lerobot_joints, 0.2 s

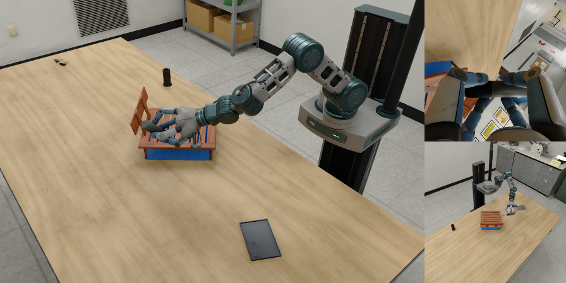R joints -35 53 41 93 32 -11 34, 725 -257 983, 54 -72 -44, 13 -45 88, 41, tips 0 -31 156, 32 0 156, 0 30 156, -29 0 156. Torso joints 580. Base. Camera 1289 658 1746, -52 -60 -61, -75 66 0
{"j1.pos": -35.4, "j2.pos": 53.1, "j3.pos": 41.1, "j4.pos": 93.1, "j5.pos": 32.0, "j6.pos": -11.2, "j7.pos": 33.9, "grip.pos": 26, "thumb_x.pos": 0.0, "thumb_y.pos": -30.8, "thumb_z.pos": 156.2, "index_x.pos": 31.8, "index_y.pos": 0.0, "index_z.pos": 155.6, "middle_x.pos": 0.0, "middle_y.pos": 29.6, "middle_z.pos": 155.5, "ring_x.pos": -29.4, "ring_y.pos": 0.0, "ring_z.pos": 155.5, "t1.pos": 579.5, "forward.pos": 0.0, "left.pos": 0.0, "turn_left.pos": 0.0}

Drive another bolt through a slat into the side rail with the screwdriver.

{"j1.pos": -37.0, "j2.pos": 58.7, "j3.pos": 40.9, "j4.pos": 95.1, "j5.pos": 34.1, "j6.pos": -21.2, "j7.pos": 45.6, "grip.pos": 16, "thumb_x.pos": -1.0, "thumb_y.pos": -3.7, "thumb_z.pos": 143.2, "index_x.pos": 4.8, "index_y.pos": -12.0, "index_z.pos": 142.5, "middle_x.pos": -12.0, "middle_y.pos": 2.0, "middle_z.pos": 141.7, "ring_x.pos": 9.5, "ring_y.pos": -10.0, "ring_z.pos": 130.5, "t1.pos": 579.4, "forward.pos": 0.0, "left.pos": 0.0, "turn_left.pos": 0.0}
